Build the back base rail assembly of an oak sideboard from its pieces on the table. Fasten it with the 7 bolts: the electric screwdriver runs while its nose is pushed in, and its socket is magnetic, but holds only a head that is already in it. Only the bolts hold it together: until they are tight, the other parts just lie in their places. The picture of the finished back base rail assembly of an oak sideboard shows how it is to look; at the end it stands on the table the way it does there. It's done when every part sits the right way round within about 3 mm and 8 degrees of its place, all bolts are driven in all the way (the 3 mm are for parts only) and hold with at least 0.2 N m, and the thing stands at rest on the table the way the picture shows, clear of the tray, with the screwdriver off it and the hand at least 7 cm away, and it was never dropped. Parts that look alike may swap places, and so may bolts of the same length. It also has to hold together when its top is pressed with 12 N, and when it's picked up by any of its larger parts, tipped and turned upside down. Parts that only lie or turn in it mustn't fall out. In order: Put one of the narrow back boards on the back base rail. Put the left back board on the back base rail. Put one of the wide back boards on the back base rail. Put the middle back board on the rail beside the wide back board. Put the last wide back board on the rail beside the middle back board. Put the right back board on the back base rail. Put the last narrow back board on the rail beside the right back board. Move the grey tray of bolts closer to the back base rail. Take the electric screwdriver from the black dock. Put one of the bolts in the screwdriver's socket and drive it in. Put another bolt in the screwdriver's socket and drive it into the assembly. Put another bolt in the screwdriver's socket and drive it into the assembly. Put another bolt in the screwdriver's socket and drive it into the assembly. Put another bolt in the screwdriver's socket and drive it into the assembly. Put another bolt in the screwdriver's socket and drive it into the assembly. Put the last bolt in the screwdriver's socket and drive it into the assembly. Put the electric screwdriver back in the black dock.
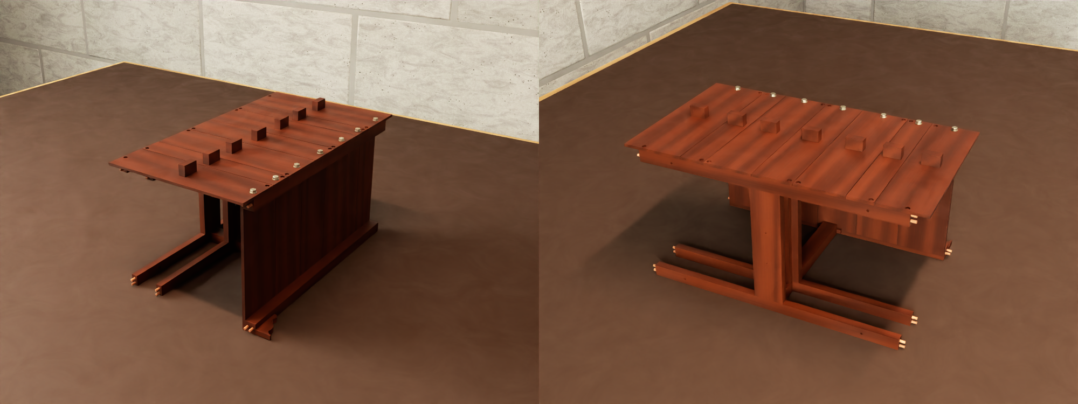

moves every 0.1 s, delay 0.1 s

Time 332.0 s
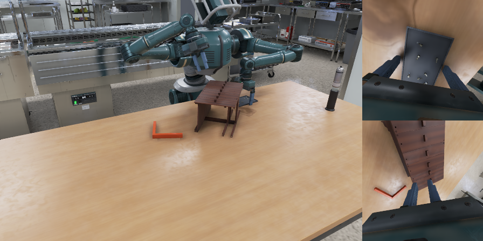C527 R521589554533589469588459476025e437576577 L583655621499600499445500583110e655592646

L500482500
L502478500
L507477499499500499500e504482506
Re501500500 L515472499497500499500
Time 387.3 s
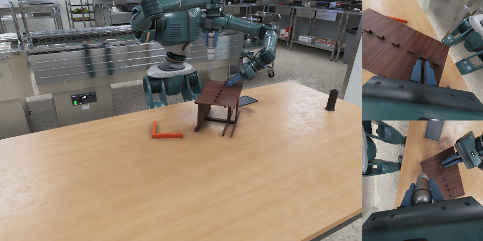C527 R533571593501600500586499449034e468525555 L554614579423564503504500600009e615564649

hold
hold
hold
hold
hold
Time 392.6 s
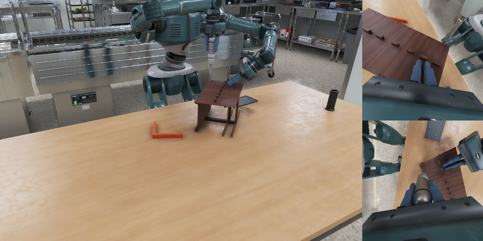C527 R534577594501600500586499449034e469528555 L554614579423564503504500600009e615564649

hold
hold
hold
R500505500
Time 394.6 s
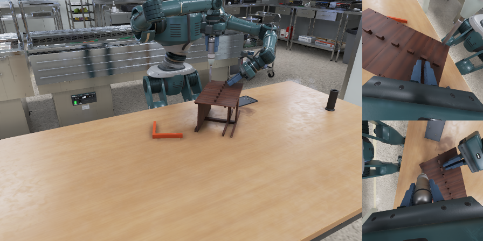C527 R534578594501600500586499449034e469528555 L554614579423564503504500600009e615564649

hold
hold
Re509539494
hold
hold
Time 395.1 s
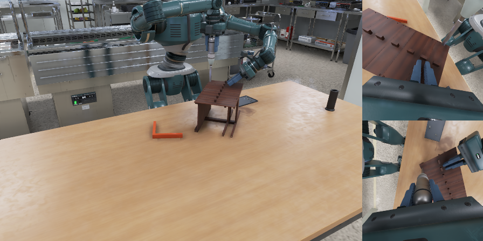C527 R534577594501600499586499449034e471533554 L554614580423564503504500600009e615564649

R500500500
R500496501
R500493500e499492501
R499489499
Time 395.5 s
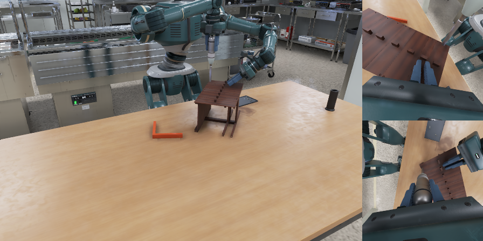C527 R533577594501600499586499449034e471537554 L554614579423564503504500600009e615564649

R498486498e494484501
R497489497
R498493497
hold
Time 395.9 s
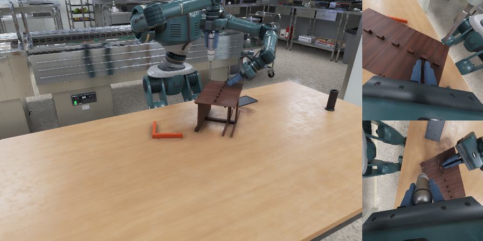C527 R533572593501600500586499449034e470532554 L554614579423564503503500600009e614564649

hold
hold
hold
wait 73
R502495498 L500503501
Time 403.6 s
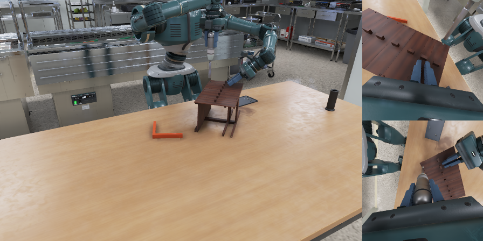C527 R532572593501600500586499449034e469531554 L554614579423564503504500600009e614564649

R503489496 L500501501
R506481491e498482505 L500495501
R510473484e497473508 L500486501
R512470481 L502481503498501499500
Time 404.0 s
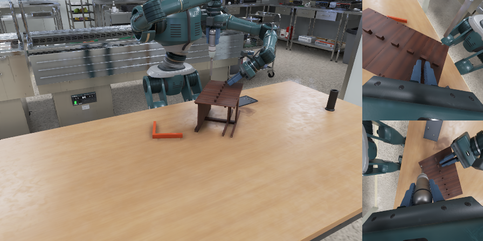C527 R534567590500600500586500449034e469528555 L554613580424564503504499600009e615564649

R513471481e501476510 L505481507496503497500
R511477483 L512485518491508493500
R508483488e501486507 L520490532484513488500
R504490494 L526497541480518484500
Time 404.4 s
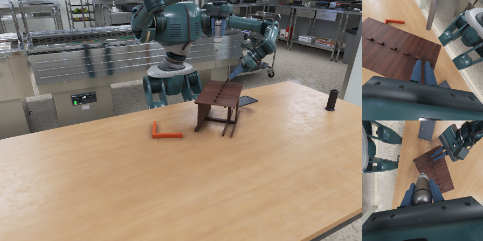C527 R539556583501600501586500449034e470519559 L558606585429570503511508599009e617559653

L528503544479521481500e511485547
L526513537480522480500
L522525529482524480500
L518535522484525480500
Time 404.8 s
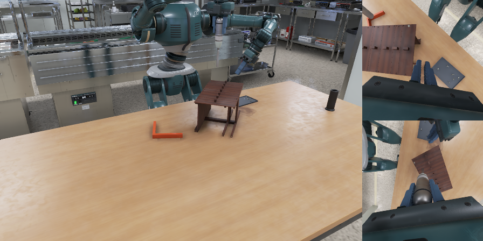C527 R540554582501600500586499449034e470517560 L569609602451587497545529584009e621554672

L515542517486526479500
L512549512487526479500
L510553507489526479500e499511493
L507554504492525479500
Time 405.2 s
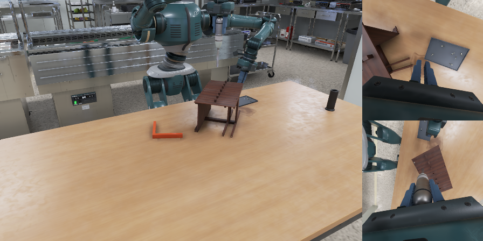C527 R540554582501600500586499449034e470517560 L575628608477597492580524554009e621557677

L506551501493523480500
L503542500495519484500
L502531499497514488500
L502517499499508493500
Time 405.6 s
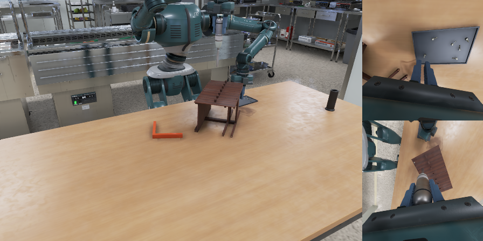C527 R540554582501600500586499449034e470518560 L577648608499599487597504525009e620563670

L501507500
hold
hold
hold
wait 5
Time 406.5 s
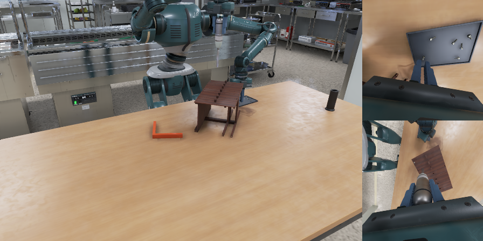C527 R540554582501600500586499449034e470518560 L578651608503599487598500521009e620565668

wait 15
L500504500
L500508500
L500509500
L500507500
R500499500 L500504500
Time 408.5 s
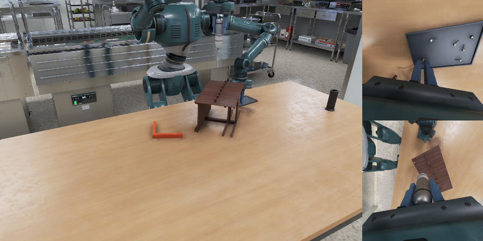C527 R540554582501600500586499449034e470518560 L578653608503599487598500521009e619567667

hold
L500500500500500500491
hold
hold
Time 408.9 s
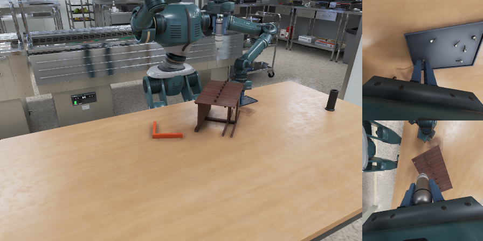C527 R540554582501600500586499449034e470518560 L578654608503599487598500521004e619567667

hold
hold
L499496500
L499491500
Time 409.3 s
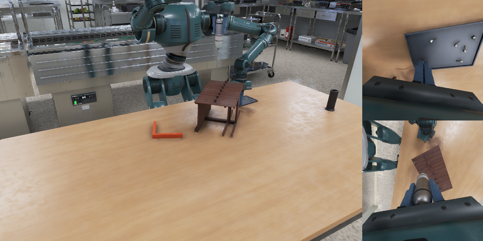C527 R540554582501600500586499449034e470518560 L578654608503599487598500521002e619567667

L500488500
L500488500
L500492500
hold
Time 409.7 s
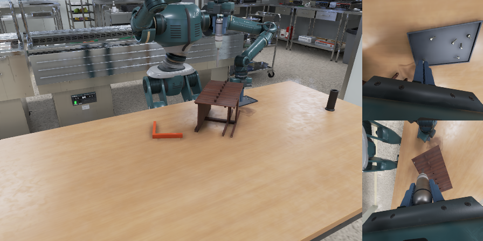C527 R540554582501600500586499449034e470518560 L577649608503599487598500521002e620565668

hold
hold
hold
hold
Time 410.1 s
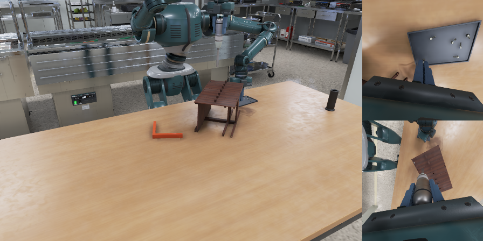C527 R540554582501600500586499449034e470518560 L577649608503599487598500521002e620565668

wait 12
R500499500500502500500 L500497500500498502500
R500499500500506500500 L499488500500494506500
R500499501500511500500 L498475500502490512500
R500499501500516500500 L495463500504485518500
R500499501500518500500 L494456500506480523500
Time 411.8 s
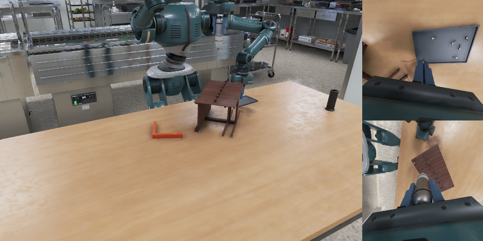C527 R540554582501600500581500442034e470517560 L577644608495599488595508529002e621563672

R499499501500515500500 L492453499509478525500
R499499501500509500500 L490453497511478525500
R500499500500504500500 L488456494513479525500
L486459491515480526500
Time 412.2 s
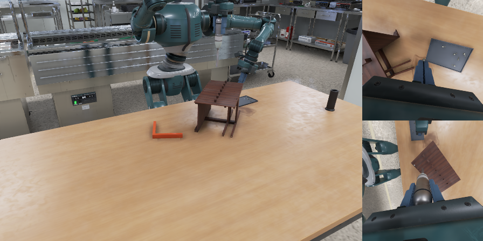C527 R540554582501600500567500426034e469516561 L574625608465593493575533557002e621558679

L483463489517481526500e500496490
L480470486518482524500
L477476480520483524500
L472484476521484524500
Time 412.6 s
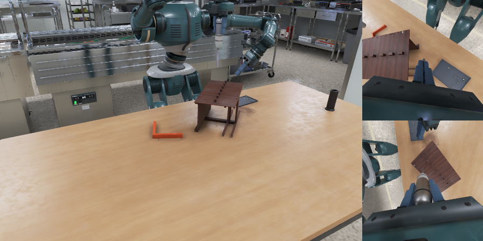C527 R540554582501600500567500425034e469515560 L567609603435576498541538583002e621556676

L468490471522486523500
L464495468523488522500e491517459
L462496468523490521500
L465495474519492517500
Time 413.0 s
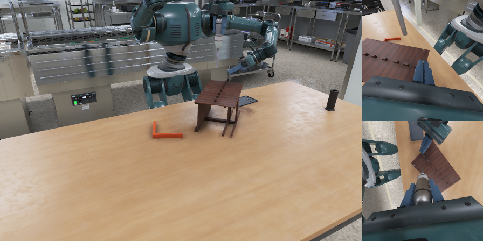C527 R540554582501600500567500425034e469516561 L554604592413549503513517598002e619562661

L472495485511495511500
L481496494505498505500
L490498498
hold
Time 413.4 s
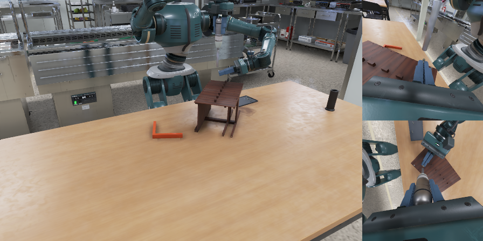C527 R540554582501600500567500425034e469516561 L541602584406533504504499600002e615568651

hold
hold
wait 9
R500501501
R503506502
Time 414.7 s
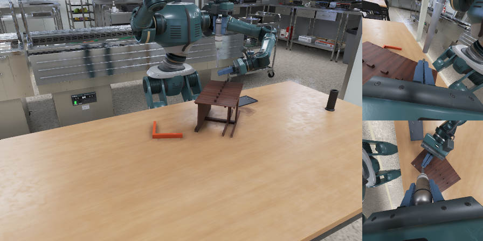C527 R540554582501600500567500425034e469516561 L541602584405532504504499600002e615568651

R504509502
R503509501
R501506500 L500499500
hold
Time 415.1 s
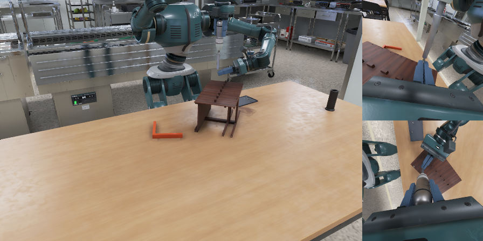C527 R541558583500600500567500425034e470518560 L541602584405532504504499600002e615568651

R501500500
hold
hold
R499499501
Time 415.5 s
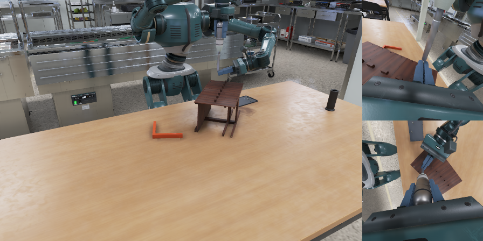C527 R541559583500600500567500425034e471518560 L541602584406533504504499600002e615568651

hold
R499499500
hold
R500501500
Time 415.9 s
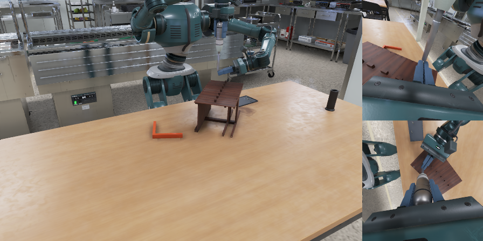C527 R541559583501600500567500425034e470518560 L541602584405532504504499600002e615567651

R500501500
hold
hold
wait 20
L500500501500500500514
